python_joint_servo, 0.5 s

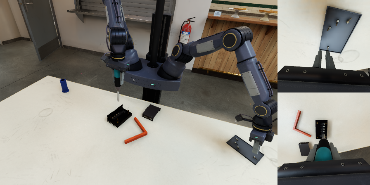R joints -32 28 -9 104 -18 56 45, 422 -77 1011, 2 0 -100, -18 -98 0, 33. L joints 34 47 -24 75 2 29 12, 441 637 827, 15 24 -96, -87 50 -1, 11. Torso joints 542. Base. Camera 1037 223 1420, -78 -24 -57, -33 94 6
right.servo_j([-0.550, 0.488, -0.149, 1.815, -0.314, 0.985, 0.787])
right.gripper.move(0.033)
left.servo_j([0.590, 0.822, -0.411, 1.303, 0.030, 0.512, 0.206])
left.gripper.move(0.011)
torso.move(0.542)
base.move(0.000, 0.000, 0.000)

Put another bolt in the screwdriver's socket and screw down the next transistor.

right.servo_j([-0.550, 0.487, -0.149, 1.815, -0.314, 0.987, 0.787])
right.gripper.move(0.000)
left.servo_j([0.651, 0.872, -0.396, 1.225, 0.029, 0.466, 0.167])
